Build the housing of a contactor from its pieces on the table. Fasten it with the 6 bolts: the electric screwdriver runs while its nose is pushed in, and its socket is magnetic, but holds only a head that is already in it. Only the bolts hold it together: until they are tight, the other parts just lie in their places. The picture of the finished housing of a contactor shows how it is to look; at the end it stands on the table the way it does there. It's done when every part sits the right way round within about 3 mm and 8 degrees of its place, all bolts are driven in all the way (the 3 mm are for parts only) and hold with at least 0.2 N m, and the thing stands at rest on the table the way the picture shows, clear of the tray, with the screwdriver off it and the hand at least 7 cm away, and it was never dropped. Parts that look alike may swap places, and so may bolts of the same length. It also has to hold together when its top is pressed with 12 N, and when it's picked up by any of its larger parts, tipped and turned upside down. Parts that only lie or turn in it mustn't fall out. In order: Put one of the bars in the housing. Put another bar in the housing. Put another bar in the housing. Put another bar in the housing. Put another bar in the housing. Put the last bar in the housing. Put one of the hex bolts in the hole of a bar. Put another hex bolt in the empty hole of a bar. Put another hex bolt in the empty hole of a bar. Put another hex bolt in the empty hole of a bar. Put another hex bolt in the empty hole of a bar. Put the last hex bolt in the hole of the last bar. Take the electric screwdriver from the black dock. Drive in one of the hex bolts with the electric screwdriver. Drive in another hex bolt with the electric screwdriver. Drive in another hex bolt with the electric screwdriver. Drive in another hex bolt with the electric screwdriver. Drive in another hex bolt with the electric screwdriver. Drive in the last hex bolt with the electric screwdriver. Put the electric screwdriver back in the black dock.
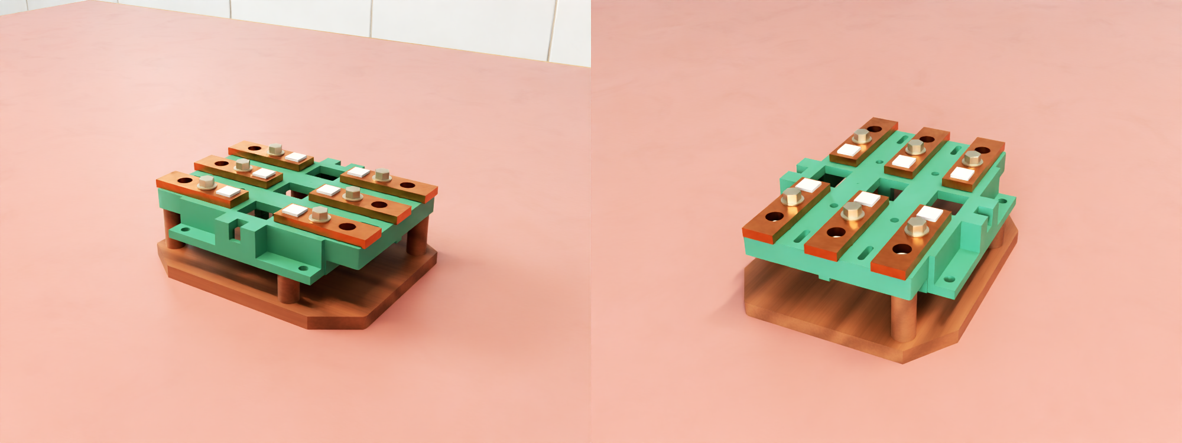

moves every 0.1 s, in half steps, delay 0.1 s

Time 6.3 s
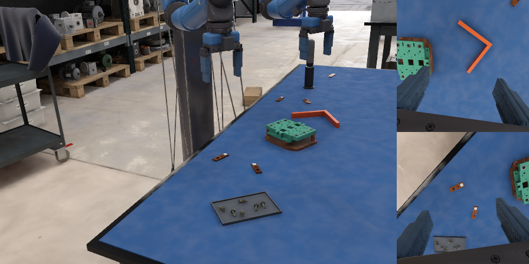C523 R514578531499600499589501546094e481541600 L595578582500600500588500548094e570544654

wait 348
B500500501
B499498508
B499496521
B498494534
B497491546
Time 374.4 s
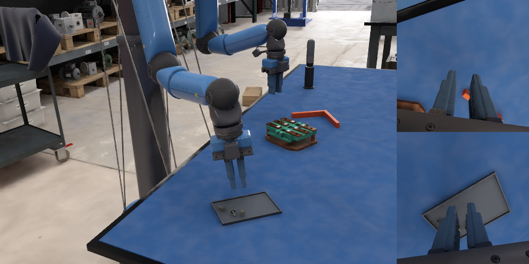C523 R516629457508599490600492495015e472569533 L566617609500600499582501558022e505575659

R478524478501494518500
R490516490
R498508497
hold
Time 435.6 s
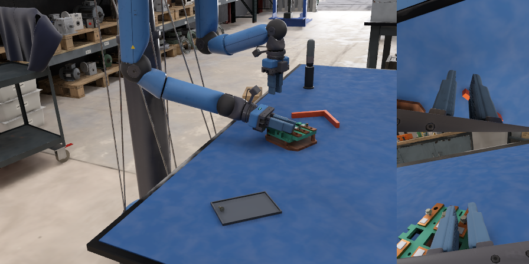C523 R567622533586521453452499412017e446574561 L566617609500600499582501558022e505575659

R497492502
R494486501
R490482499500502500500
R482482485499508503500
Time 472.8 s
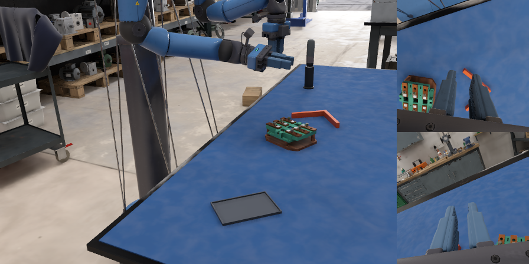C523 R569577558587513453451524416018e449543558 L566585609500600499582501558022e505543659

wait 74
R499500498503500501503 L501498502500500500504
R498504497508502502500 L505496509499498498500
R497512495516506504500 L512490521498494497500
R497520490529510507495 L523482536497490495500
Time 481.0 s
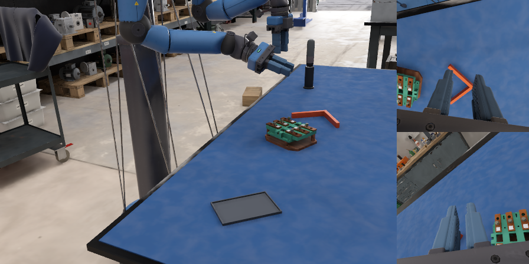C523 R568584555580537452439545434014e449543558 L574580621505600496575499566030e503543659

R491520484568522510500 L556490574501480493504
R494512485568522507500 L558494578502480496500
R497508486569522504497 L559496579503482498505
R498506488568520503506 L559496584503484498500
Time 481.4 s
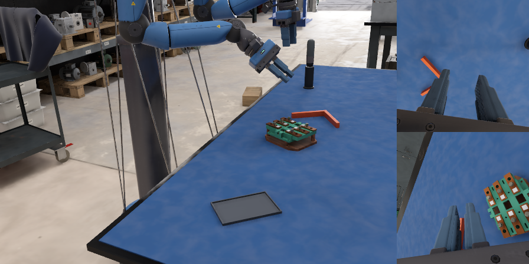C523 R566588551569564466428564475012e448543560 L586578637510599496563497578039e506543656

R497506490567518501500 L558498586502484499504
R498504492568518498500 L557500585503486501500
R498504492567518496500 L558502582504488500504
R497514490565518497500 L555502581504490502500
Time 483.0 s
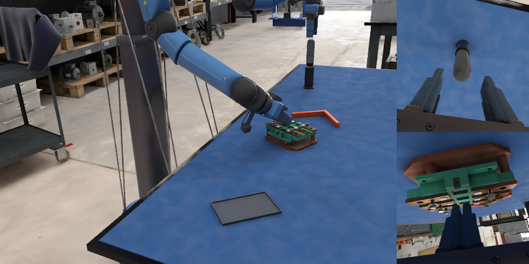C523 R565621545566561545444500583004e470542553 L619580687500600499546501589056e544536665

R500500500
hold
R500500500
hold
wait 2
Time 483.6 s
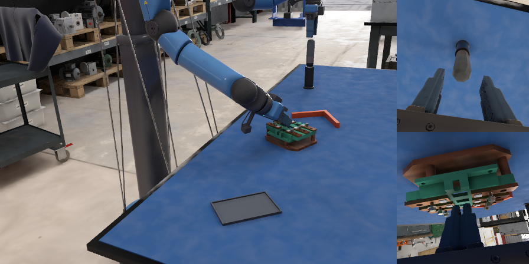C523 R565622546565561544444500583004e470542553 L619580687500600499546501589053e544536665

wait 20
L500506500
L501518497
L499538498
L498556501
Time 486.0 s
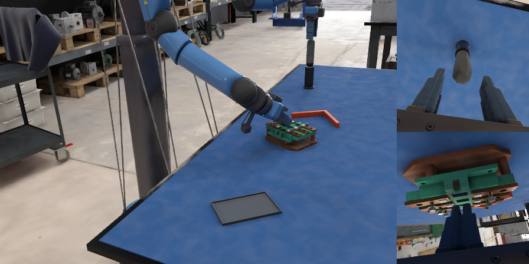C523 R565622546565561544444500583004e470542553 L619583687500600499546501589053e544536665

L497566502
L497572499
L497564499
L499548498
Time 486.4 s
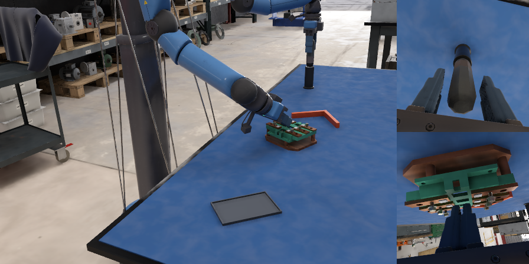C523 R565622546565561544444500583004e470542553 L618598687500600499546501589053e542537664

L500530500
L500516500501500497460
L501506502501500497460
L501502502500500500460
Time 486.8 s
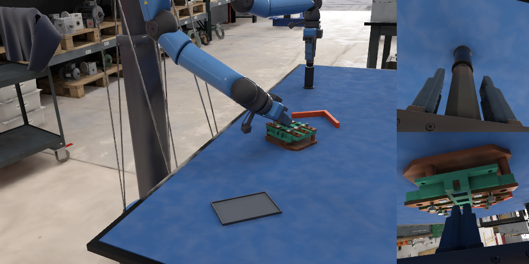C523 R565622546565561544444500583004e470542553 L618605687501600499546500589053e542537664

hold
hold
L500500500500500500461
hold
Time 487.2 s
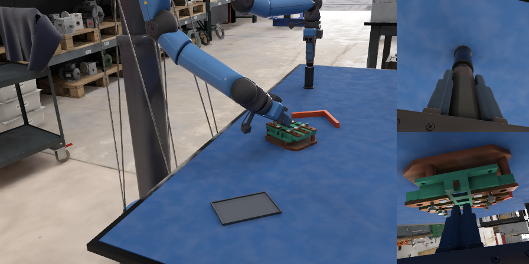C523 R564622545565561544444500583004e470542553 L619605687500600499546501589031e543536664

hold
hold
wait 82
R501502502 L501496502
R501506502 L501488502
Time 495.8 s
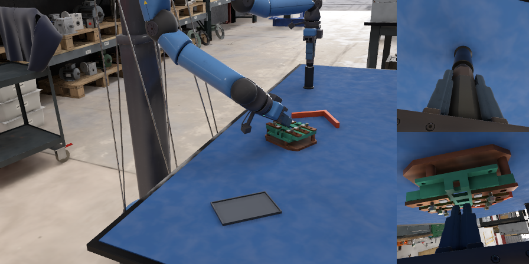C523 R564622545565561544444500583004e470542553 L619605687500600499546501589031e543536665

R501508502 L502472503
R501510502 L501456502
R500512500 L500442500
R499512498 L500430500
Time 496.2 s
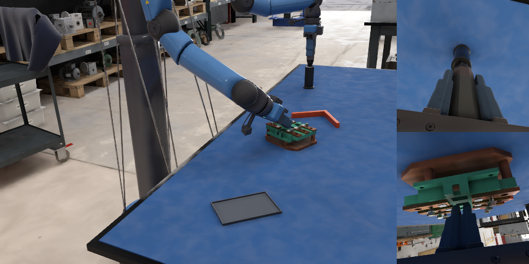C523 R565624546565561545444500583004e471541552 L619599688500600499546500589031e542537664

R499510498 L501430502
R498512501 L500438500
L499448489
L494458478501502497500
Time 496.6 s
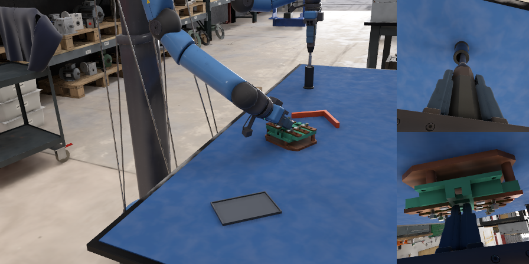C523 R565624546566560545444501583004e473541551 L619585688501600499546500589031e543536665

L488472463500504496500
L483484445500504496500
L475488427501506493500
L469488414501506490500
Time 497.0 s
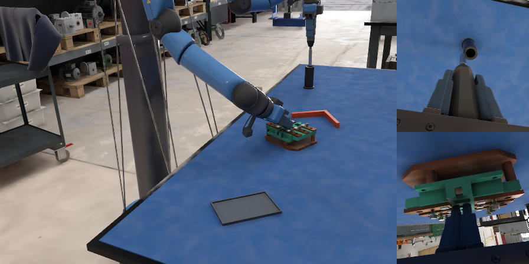C523 R566624546566560545444501583004e473541551 L616579680503600499548499588031e539538662

L468488408500508491500
L468492408500510491500
L469494409499510494500
L468496412498510497500
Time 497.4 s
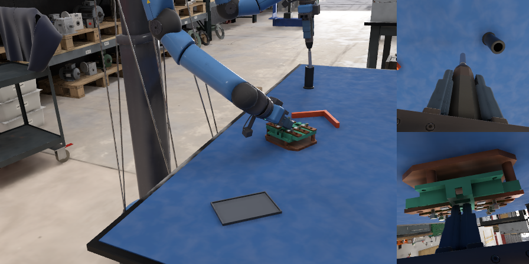C523 R566624546566560545444501583004e473541551 L608577658512599500554494584031e524542655

L468496412496512498500
L470498411496514498500
L472498410496514498500
L471498408497514499500
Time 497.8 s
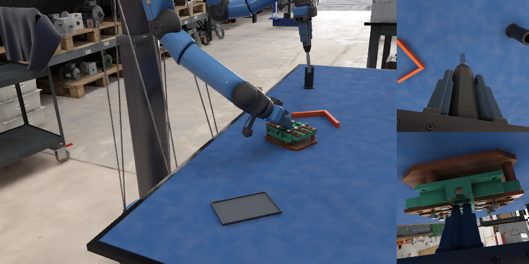C523 R566624546566560545444501583004e473541551 L602576641514599497560494580031e519543653

L470496407497516499500
L469496409496516500500
L468498408496514500500
L464500405497514502500
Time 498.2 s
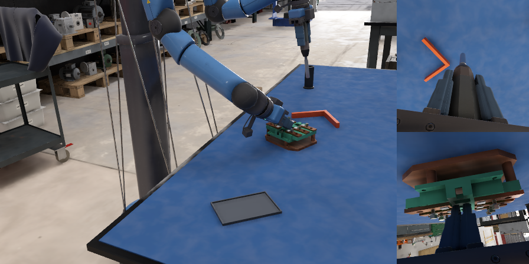C523 R566624546566560545444501583004e473541551 L593575619514599493570495571031e516543652

L463502403497516502500
L463504403497514502500
L466506404497514502500
L469508405499514503500
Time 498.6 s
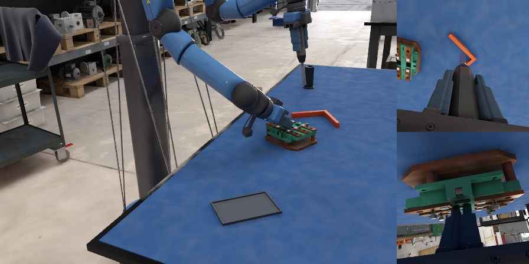C523 R566624546566560545444501583004e473541551 L586576601513599491576496565031e517543650

L468512408501512506500
L465516410505510509500
L464522412507508508500
L463524415508508509500
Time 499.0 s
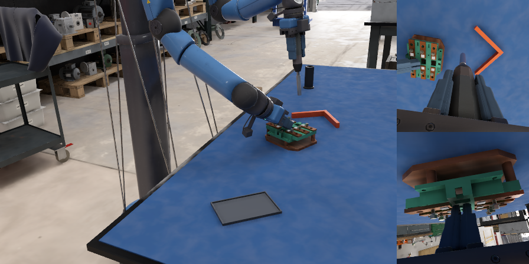C523 R566624546566560545444501583004e473541551 L578579580508599491582498557031e522541642

L467526427508506509500
L476526442507504508500
L484524461506504506500
L493518476
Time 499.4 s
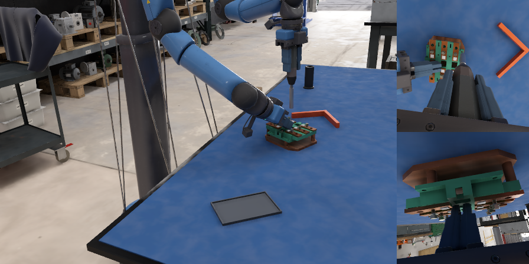C523 R566624545566560545444501583004e473541551 L570586563501600498585500553031e526538630

L498512488
L499506494
L501504497
hold
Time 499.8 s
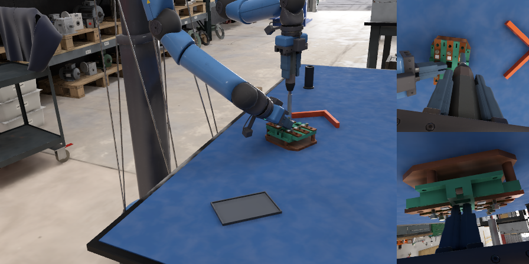C523 R566624545566560545444501583004e473541551 L569589561501600499585500553031e527538629

L502498499
hold
hold
hold
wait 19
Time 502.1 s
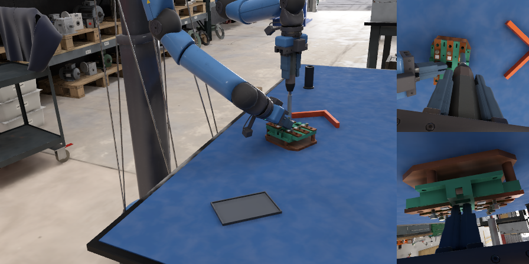C523 R565624546566560545444501583004e473541551 L569589561501600499585500553031e527538629

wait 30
L500500500
L501506497
L501512497501500502500
L501514497
L502512499
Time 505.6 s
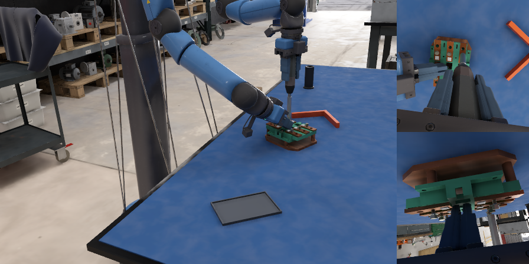C523 R565624546566560545444501583004e473541551 L569591561500600499585501553031e527537628

L501514502
hold
L500508500
L500510500
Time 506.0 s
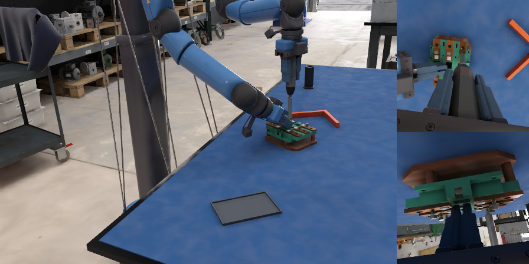C523 R565624546566560545444501583004e473541551 L570591560501600498585500553031e527537628

hold
L504510502
hold
hold
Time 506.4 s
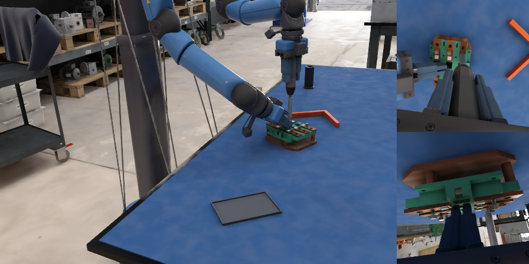C523 R565624546566560545444501583004e473541551 L569592560500600498585501553031e527537628

L502512503
hold
L500512500500500500500
hold
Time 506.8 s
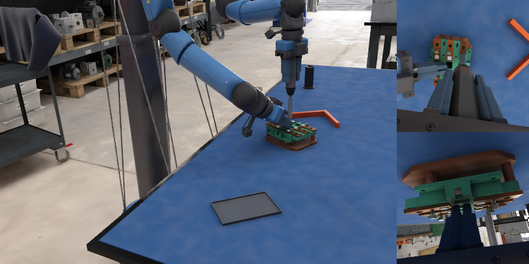C523 R565624546566560545444501583004e473541551 L569592560500600498585501552031e527537628

hold
hold
hold
hold
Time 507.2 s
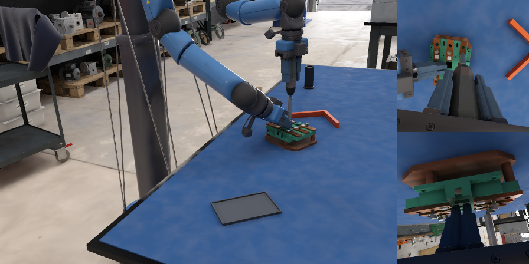C523 R565624546566560545444501583004e473541551 L569592560500600498585501553031e527537628

hold
hold
hold
hold
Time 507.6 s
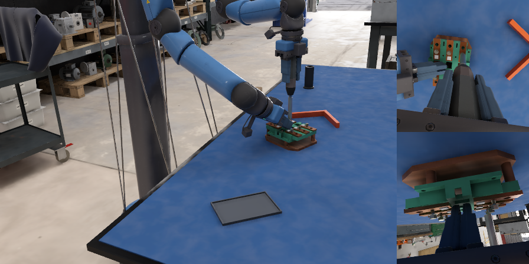C523 R565624546566560545444501583004e473541551 L570592560501600498585501553031e527537628

hold
hold
hold
hold
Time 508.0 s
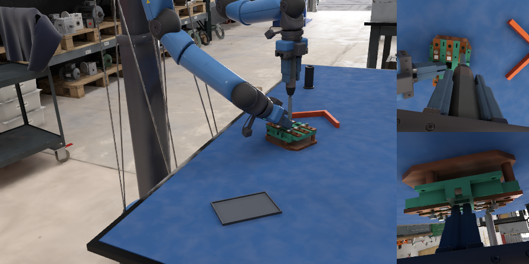C523 R565624546566560545444501583004e473541551 L570592560501600498585500553031e527537628

L500512504
L503514505
hold
hold
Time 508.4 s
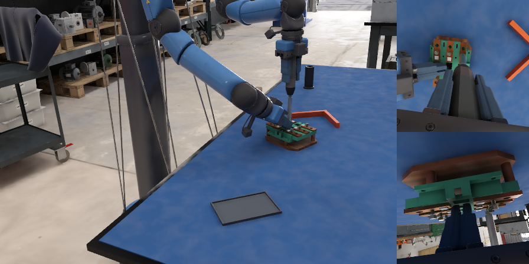C523 R565624546566560545444501583004e473541551 L570592560500600498585501553031e527537628

hold
L505512501
hold
hold
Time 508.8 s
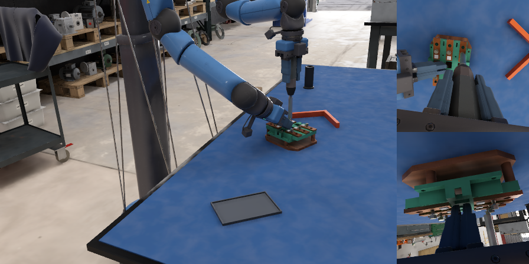C523 R565624546566560545444501583004e473541551 L570592560501600498585500553031e527537628

hold
hold
L504512502
hold
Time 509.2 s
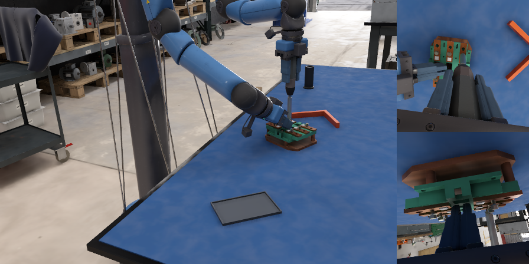C523 R565624546566560545444501583004e473541551 L570592560501600498585500553031e527537628

hold
hold
hold
L503506501
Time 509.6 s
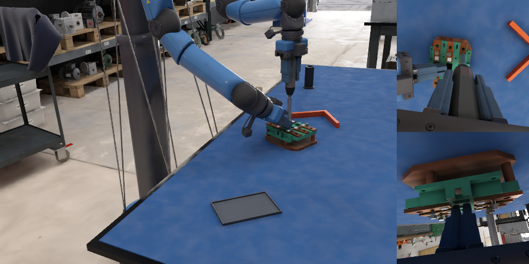C523 R565624546566560545444501583004e473541551 L569592560500600499585500553030e527537628

L500500504
L502498503
L501496502
L501494502
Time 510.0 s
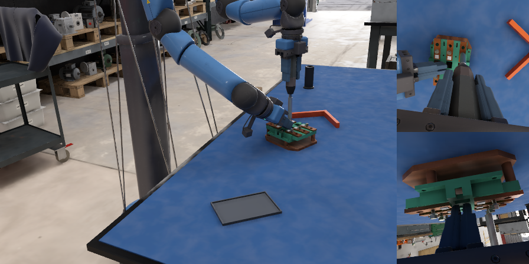C523 R565624546566560545444501583004e473541551 L570591560500600498585500553031e527537628

L502490499
L502490499
L502496499
hold
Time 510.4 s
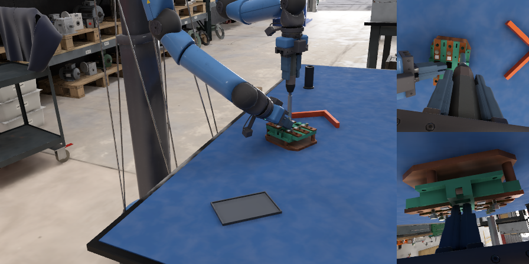C523 R565624546566560545444501583004e473541551 L570589561500600499585500553031e527537628

hold
hold
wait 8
L501500497
L501506497
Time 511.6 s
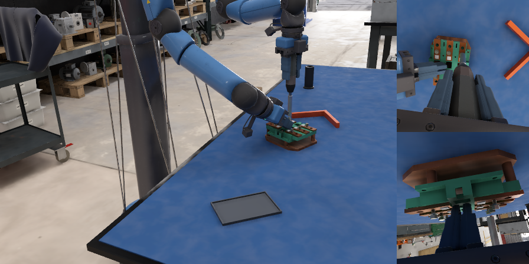C523 R565624546566560545444501583004e473541551 L570590561500600499585500553031e527537628

L501508497
L501508497
L501508497
L500512500
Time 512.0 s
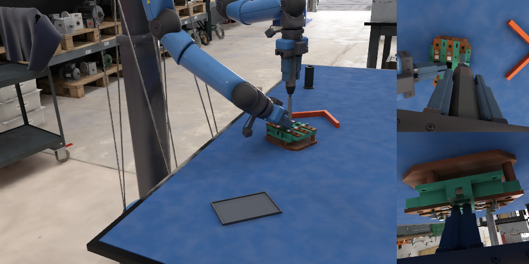C523 R565624546566560545444501583004e473541551 L570591560500600499585500553031e527537628

hold
hold
L501510502
L501512502
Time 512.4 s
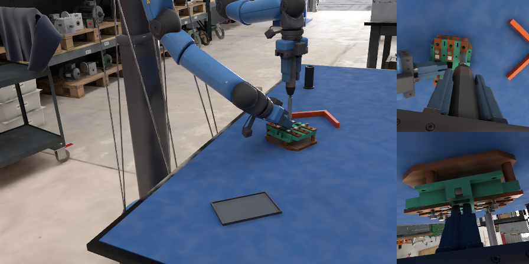C523 R565624546566560545444501583004e473541551 L569592560500600498585501553031e527537628

L503510501
hold
L501512502
hold
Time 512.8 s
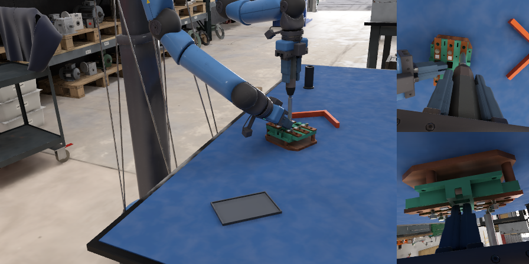C523 R565624546566560545444501583004e473541551 L569592560500600498585501552031e527537628

hold
hold
hold
L503512505
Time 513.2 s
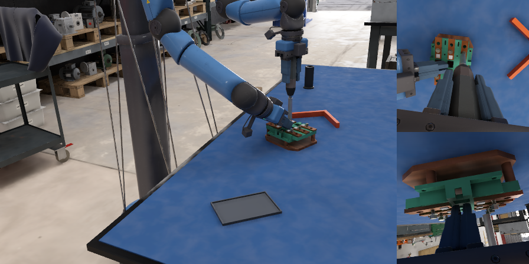C523 R565624546566560545444501583004e473541551 L569592560500600497585502552031e527537628

hold
hold
hold
hold
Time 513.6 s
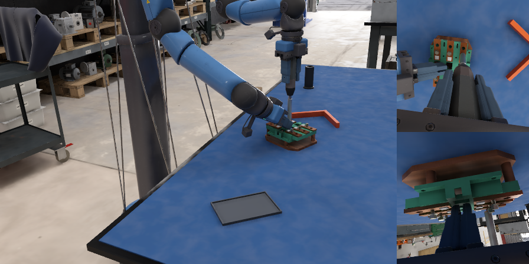C523 R565624546566560545444501583004e473541551 L569592560500600499585500553031e527537628

L503508501
L503510501
hold
hold
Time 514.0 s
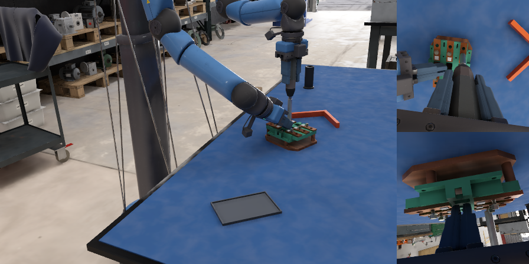C523 R565624546566560545444501583004e473541551 L569593560500600499585501553031e527537628

L503510501
hold
hold
hold
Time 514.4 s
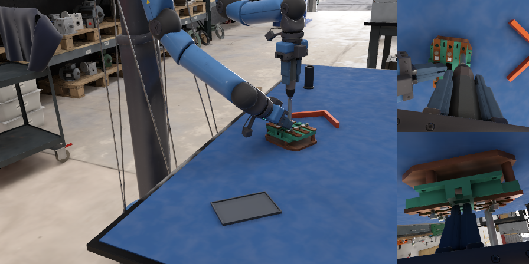C523 R565624546566560545444501583004e473541551 L569593560500600499585501553031e527537628

hold
L501510502
hold
hold
